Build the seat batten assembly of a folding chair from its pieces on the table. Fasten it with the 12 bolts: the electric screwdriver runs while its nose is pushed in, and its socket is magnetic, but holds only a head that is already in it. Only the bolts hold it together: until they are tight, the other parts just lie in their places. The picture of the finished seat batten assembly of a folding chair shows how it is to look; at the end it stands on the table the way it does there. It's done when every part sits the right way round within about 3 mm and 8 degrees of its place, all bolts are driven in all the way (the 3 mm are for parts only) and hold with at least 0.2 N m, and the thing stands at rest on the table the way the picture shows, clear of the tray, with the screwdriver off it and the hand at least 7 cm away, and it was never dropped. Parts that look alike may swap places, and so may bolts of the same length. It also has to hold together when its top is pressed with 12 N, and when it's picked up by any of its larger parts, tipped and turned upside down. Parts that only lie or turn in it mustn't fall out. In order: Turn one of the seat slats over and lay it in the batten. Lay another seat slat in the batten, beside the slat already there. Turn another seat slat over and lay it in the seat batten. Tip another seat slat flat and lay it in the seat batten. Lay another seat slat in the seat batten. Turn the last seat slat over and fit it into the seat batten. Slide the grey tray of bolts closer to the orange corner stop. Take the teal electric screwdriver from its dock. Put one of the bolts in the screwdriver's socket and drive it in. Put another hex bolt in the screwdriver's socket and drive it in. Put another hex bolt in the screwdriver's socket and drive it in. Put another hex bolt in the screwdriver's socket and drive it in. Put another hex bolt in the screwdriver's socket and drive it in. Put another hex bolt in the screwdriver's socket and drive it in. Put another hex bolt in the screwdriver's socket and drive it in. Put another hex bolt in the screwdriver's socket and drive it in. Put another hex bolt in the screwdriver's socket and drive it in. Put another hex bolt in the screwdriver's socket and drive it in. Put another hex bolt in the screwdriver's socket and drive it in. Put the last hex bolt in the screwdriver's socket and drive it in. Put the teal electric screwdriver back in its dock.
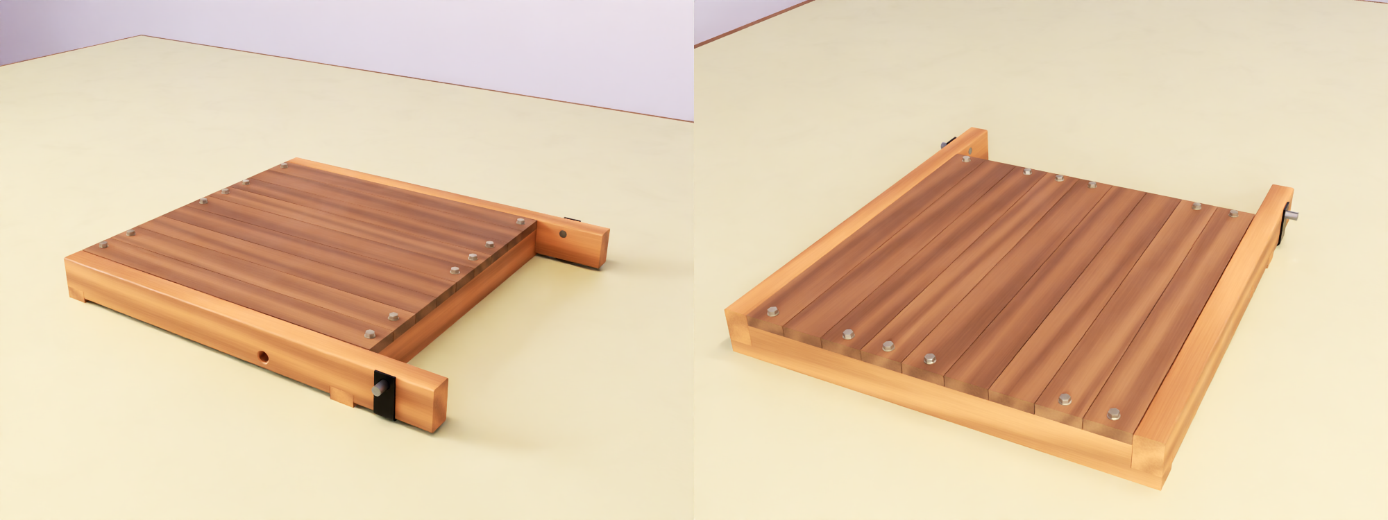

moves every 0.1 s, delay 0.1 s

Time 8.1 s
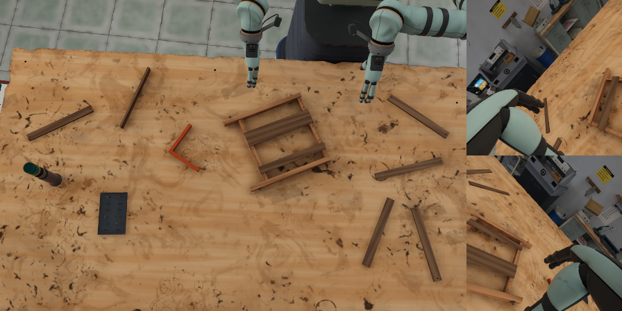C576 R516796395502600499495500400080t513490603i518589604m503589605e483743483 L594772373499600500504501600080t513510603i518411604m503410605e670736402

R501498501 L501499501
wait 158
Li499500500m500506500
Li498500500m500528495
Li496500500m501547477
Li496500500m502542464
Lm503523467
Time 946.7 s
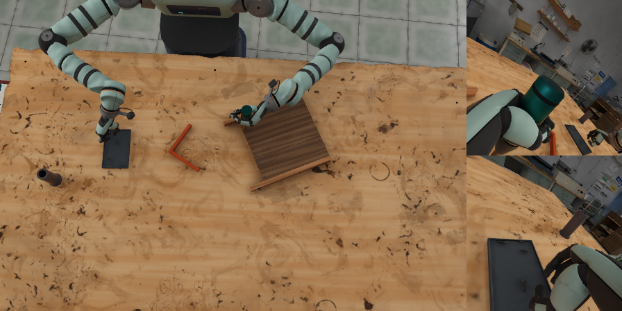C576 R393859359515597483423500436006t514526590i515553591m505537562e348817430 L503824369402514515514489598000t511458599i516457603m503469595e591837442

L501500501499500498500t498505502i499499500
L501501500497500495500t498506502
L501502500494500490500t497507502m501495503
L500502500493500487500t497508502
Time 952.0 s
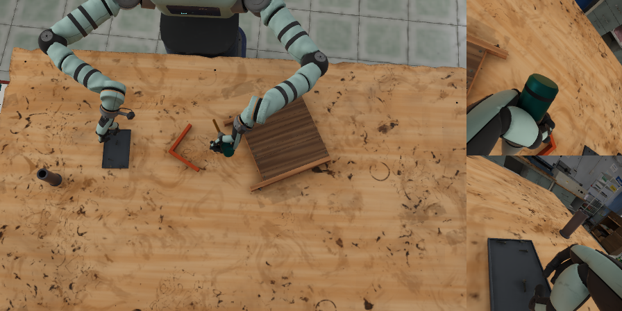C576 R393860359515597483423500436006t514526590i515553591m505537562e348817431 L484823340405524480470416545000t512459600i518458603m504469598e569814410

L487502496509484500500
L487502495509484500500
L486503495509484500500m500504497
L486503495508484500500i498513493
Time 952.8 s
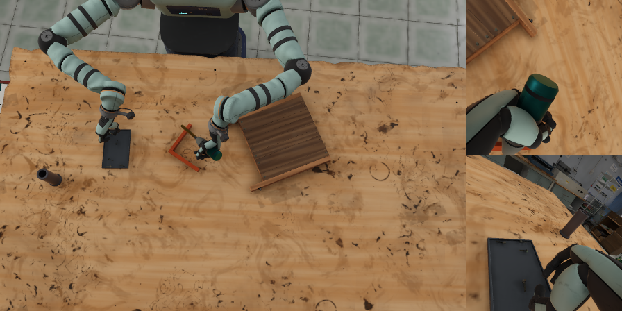C576 R393860359515597483423500436006t514526590i515553591m505537562e348816431 L472828333423532445460408502000t512458600i520459602m504469598e552809401

L485502495509484500500
L486503495509484500500i496510495
L488502496507486500500t505489495i498513493
L490501497506488500500i500515492
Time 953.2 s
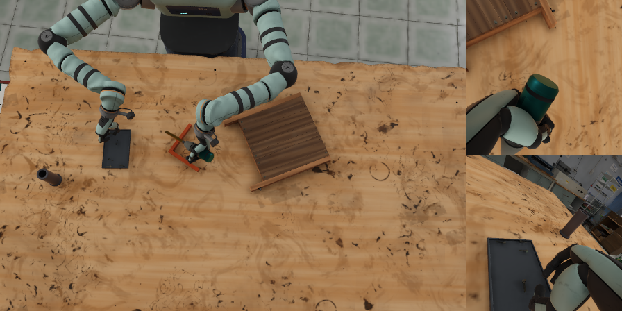C576 R392860359515597483423500436006t514526590i515553591m505537562e348816431 L466830330437540433462409481000t511459600i516457603m504469597e540807398

L493499498505491501500m499503498
L496499499503495500500i498514493
L499498500501498500500
Li498513493
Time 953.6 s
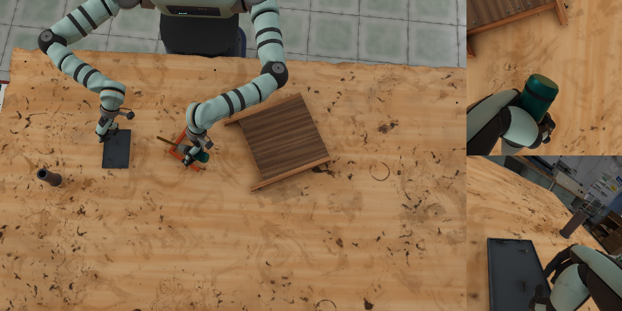C576 R392860359515597483423500436006t514526590i515553591m505537562e348816431 L463831328444543429465410474000t512459600i519458603m504469597e535805397

L501498502
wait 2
L501498502501500500500
R502501500
R504506497500501500500
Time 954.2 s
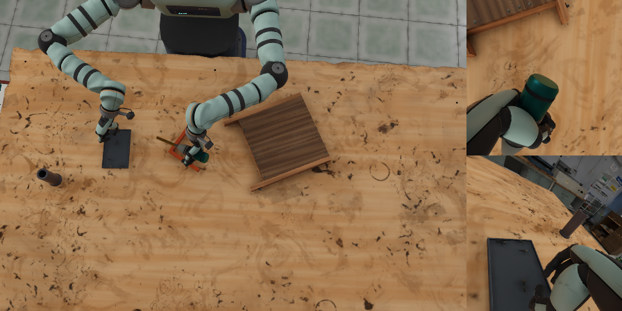C576 R393860359515597483423500436006t514526590i515553591m505537562e348817430 L463831328443543430465410473000t512459600i518458603m504469597e535806397

R505511495
R505513495499501501500
R504512496
R502509499
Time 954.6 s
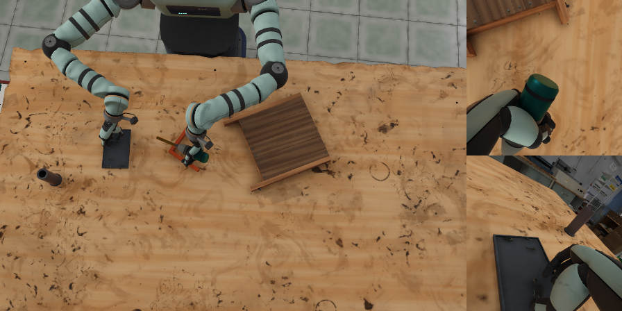C576 R394866356514597482422500437006t514526590i515553591m505537562e351821428 L463831328443543430465410473000t512459600i518458603m504469597e535806397

R501506501 Lt505489496
R500503502
hold
Lt505488495
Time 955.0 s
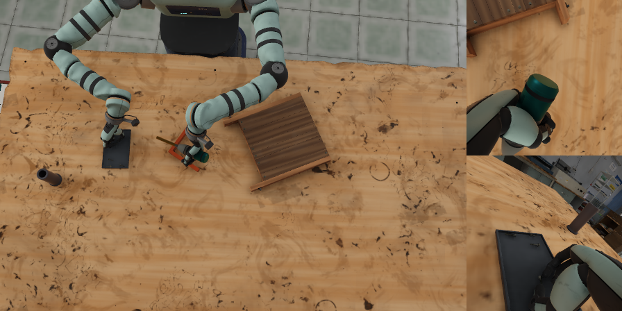C576 R394868356514597482422499437006t515526590i515553591m505537562e351822428 L463831328443543430465410473000t512459600i518458603m504469597e535806397

R501499501t500501501i500498501
Rt500504501i500496501
Ri500496501
Ri500495500
Rt500502500i501495500
Rt500502500i501495500 Lt505489495
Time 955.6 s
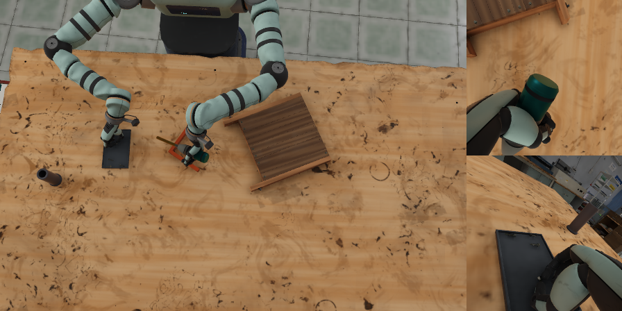C576 R394868356514597482422499437000t515530590i515548592m505537562e351822428 L463831328443543430465410473000t512459600i518458603m504469597e535806397

Rt500503500i501495500 Li497514492
R501498501
Rt500499500i499500500 Li497513493
Rt500500499i500499499m500500499 L501497501i497512494
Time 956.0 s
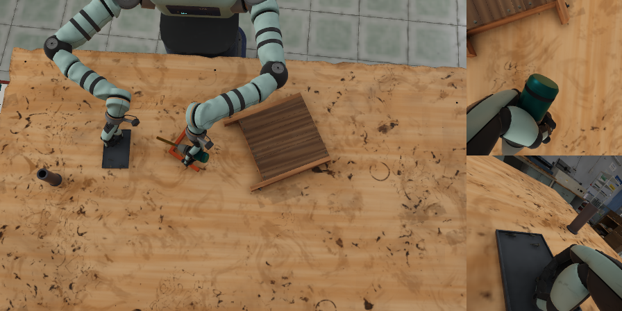C576 R394868356514597482422499437000t515532590i516543592m505537562e351822428 L463831328443543430465410473000t513459600i519460602m504469597e535806397

R501498501m500500498
R501496501t500502499i500498499m500500497 Lt504490496i497513493
R500495501 Li497514492
R500494501t500501500
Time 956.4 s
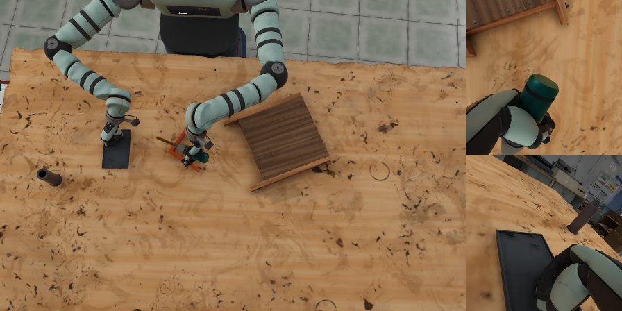C576 R394868356514597482422500437000t515532590i516543591m505537560e351822428 L463831328443543430465410473000t512459600i518458603m504469597e535805397

R501494501 Lt505489496
Rm500500499 Li497512494
Rt500502500
Li497512493
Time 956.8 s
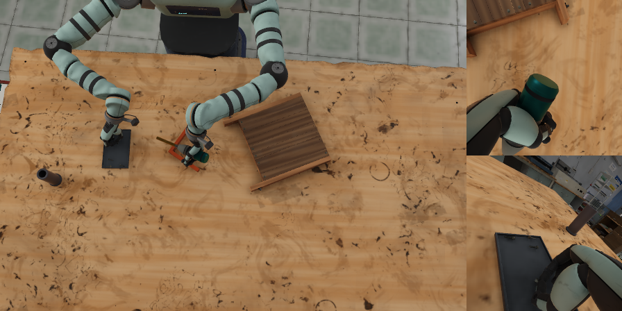C576 R394867356514597482422499437000t515532590i516543591m505537558e351821428 L463831328443543430465410473000t512459601i519459603m504469597e535805397

Li497514492
Lm500503498
Lt505489495i497513493
Li497512493
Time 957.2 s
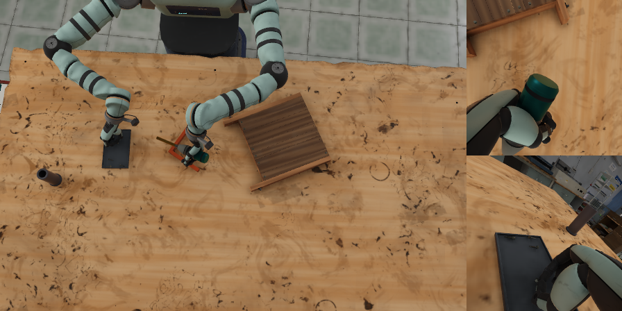C576 R394867356514597482422499437000t515532590i516543592m505537558e351821428 L463831328443543430465410473000t512459600i519460602m504469597e535805397

hold
Lt505490496
hold
Li498512493
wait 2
Li498512494
R500497501 Lt506489496
R500495502
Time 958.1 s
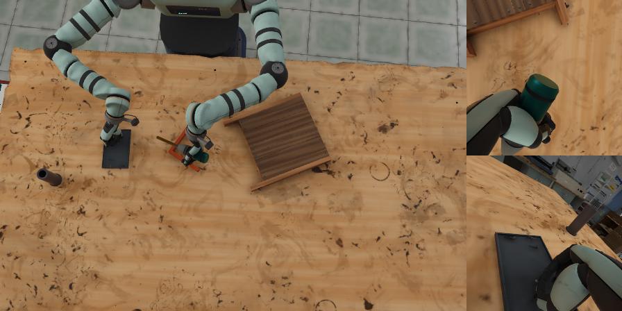C576 R394867356514597482422499437000t515532590i516543592m505537558e351821428 L463831328443543430465410473000t512459600i518460602m504470597e535805397

R501490502
R501485501 Lt506489495
R503481502500499498500
R505478502499498497500
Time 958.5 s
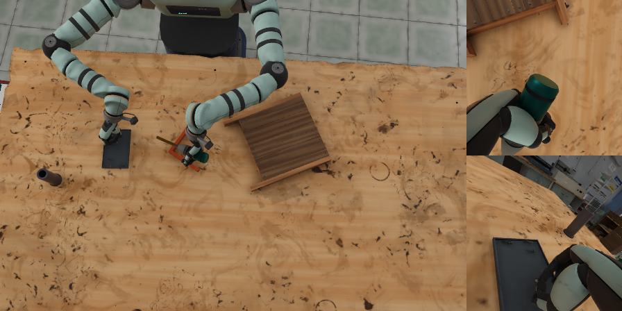C576 R395861356515597482423501437000t515532590i516543592m505537558e350819428 L463831328443543430465410473000t512459600i518459602m504470597e535805397

R508478502497496495500 Li497513493
R512479502496493492500
R516482502496491490500 Li497513493
R518487502495490488500t500501499 Lt505490496i496512493
